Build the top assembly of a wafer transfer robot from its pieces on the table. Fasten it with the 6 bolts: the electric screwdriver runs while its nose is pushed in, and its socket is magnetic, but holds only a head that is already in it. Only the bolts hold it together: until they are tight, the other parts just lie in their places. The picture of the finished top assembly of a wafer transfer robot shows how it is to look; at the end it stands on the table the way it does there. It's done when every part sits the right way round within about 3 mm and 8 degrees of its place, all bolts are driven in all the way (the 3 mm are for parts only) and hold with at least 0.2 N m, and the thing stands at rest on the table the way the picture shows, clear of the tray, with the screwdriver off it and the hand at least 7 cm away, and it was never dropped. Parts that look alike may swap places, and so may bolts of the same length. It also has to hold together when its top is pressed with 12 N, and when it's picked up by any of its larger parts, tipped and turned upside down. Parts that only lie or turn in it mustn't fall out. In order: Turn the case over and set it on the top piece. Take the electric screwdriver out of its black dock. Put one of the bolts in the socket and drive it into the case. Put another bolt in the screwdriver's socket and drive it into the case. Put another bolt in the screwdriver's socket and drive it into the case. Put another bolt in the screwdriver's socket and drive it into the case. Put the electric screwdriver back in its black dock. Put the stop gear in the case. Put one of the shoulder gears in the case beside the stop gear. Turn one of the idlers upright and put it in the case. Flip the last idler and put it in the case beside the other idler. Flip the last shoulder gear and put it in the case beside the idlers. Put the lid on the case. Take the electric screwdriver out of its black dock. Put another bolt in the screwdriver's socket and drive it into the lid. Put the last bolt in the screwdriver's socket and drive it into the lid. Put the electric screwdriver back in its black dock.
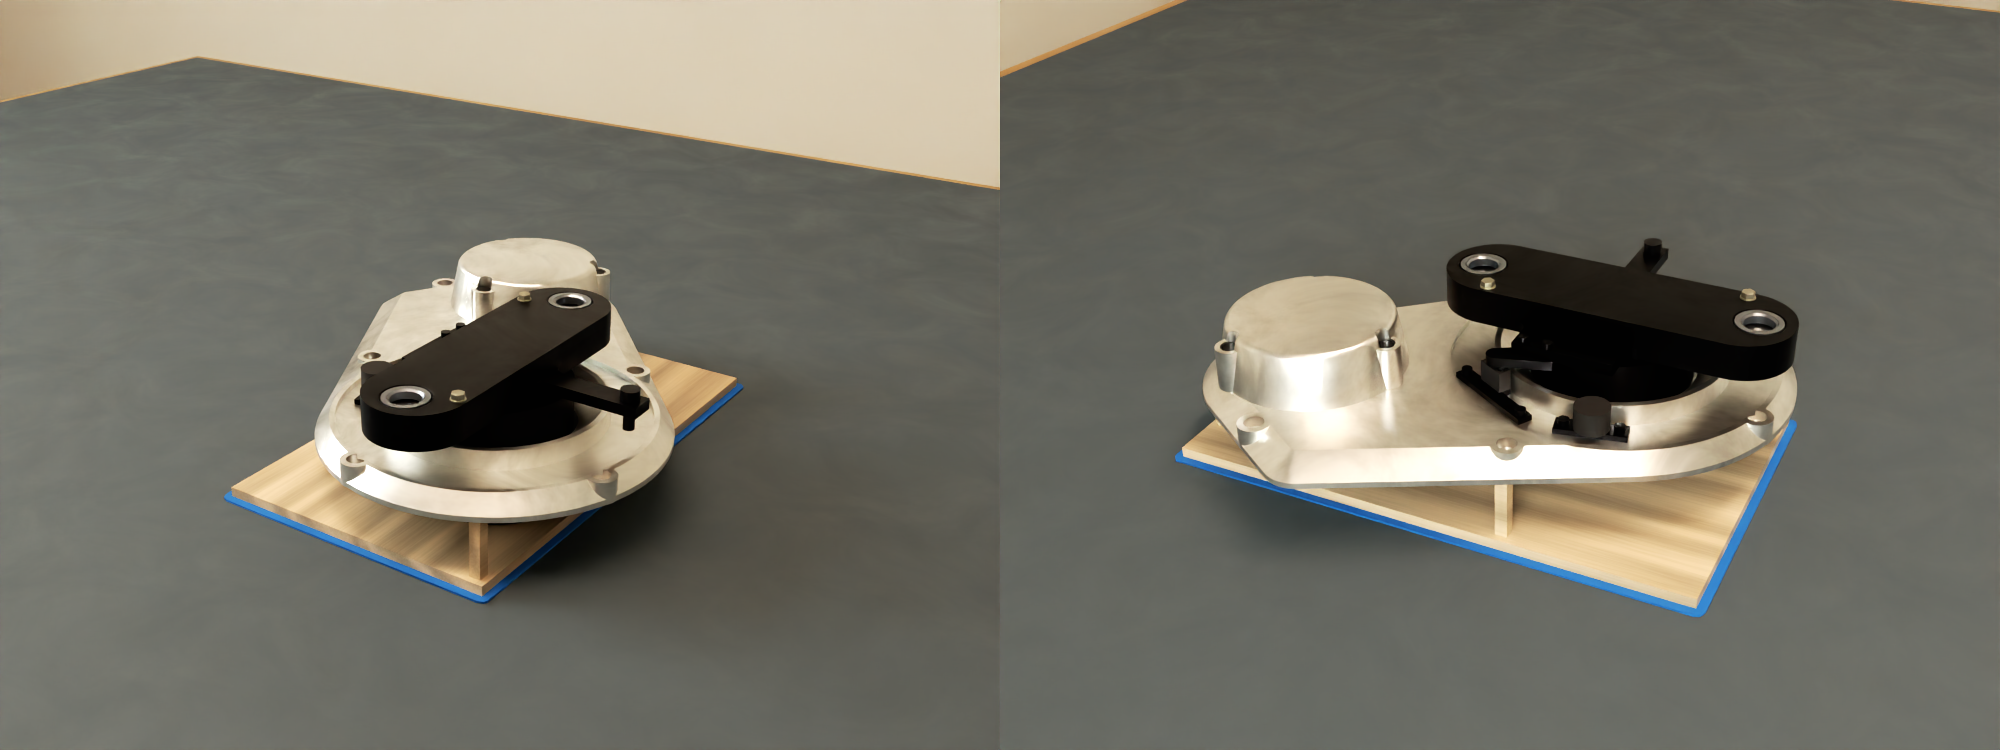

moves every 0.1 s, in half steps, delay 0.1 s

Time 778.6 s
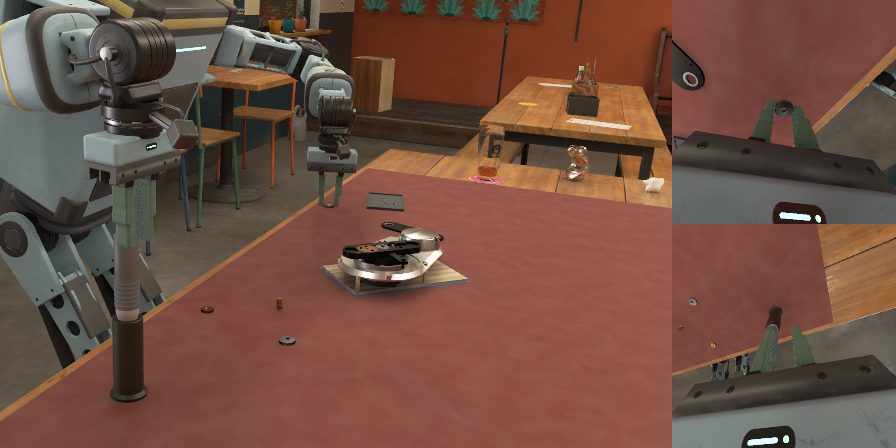C517 R444576469499600503461503408022e377535501 L500621688499600499400499500025e482546760

R536528586505440498500 L512470401497564501500
R537530585508440497500 L512470401497566501500e553492414
R535532584508440497500 L511472403497566501500
R535534584506440496500 L510476405496564500500
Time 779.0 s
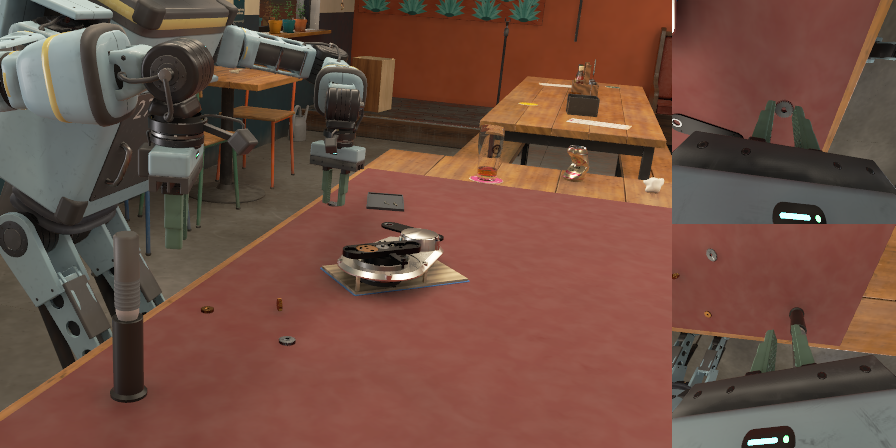C517 R453582488498600507507507401022e379537501 L503614666497600498412499548025e494546742

R533536583506440496500 L510480405496564500500
R534534581507440495500e530510501 L513482404496564500500
R537538580507440495500 L512484401496566500500
R537540580507440495500 L512488401494566499500
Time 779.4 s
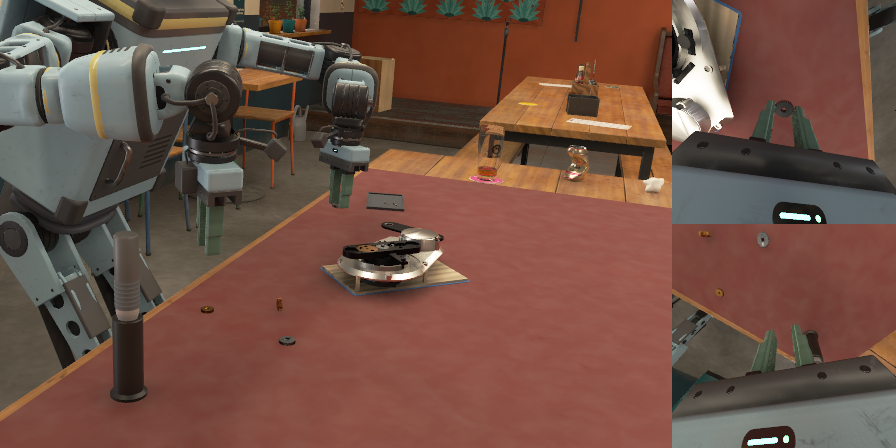C517 R461590509497599511556511418022e387540501 L506609642495600497451500587025e503545717

R534546581507440495500 L512492401494564499500e510494405
R535544579508440493500 L512494401494564499500
R533546578508440493500e547522509 L510498401494566499500
R534546577506442492500 L511498399494566499500
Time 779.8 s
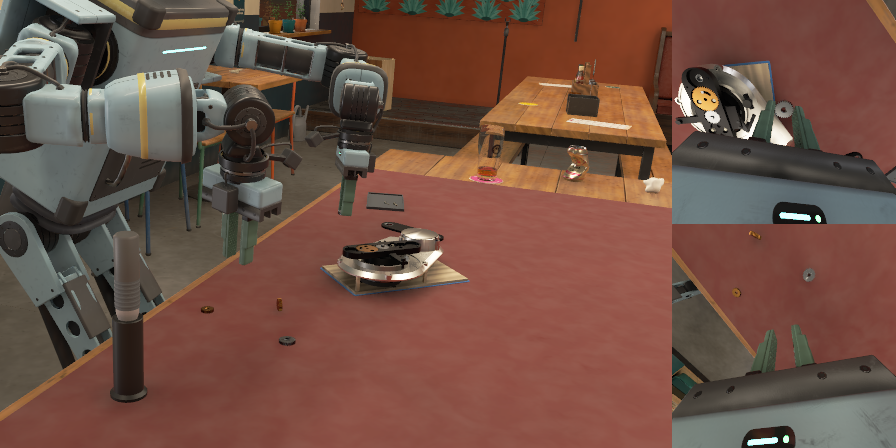C517 R469600527495599514587511453022e398546503 L509607620493600496499504600025e504545696

R536546577507442490500 L511500399494564499500
R534548577509440491500 L510500401493564497500
R532550576509440491500 L508508415493556497500
R532550576507442490500 L506520441495540497500
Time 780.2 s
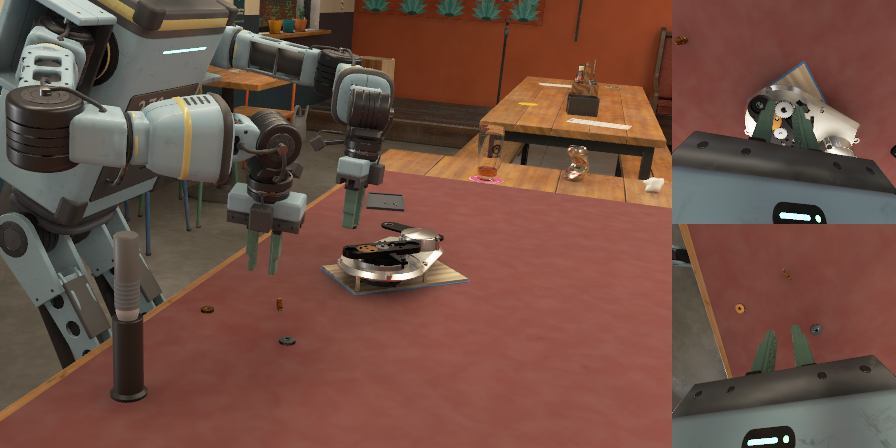C517 R477611544494598518600507497022e409553508 L511607598492600495546508588025e498546674

R527548569506450492500 L502528468496522498500
R517544548505468494500 L502524487498508499500
R507538528502484496500 L502518496
R500530513501494498500
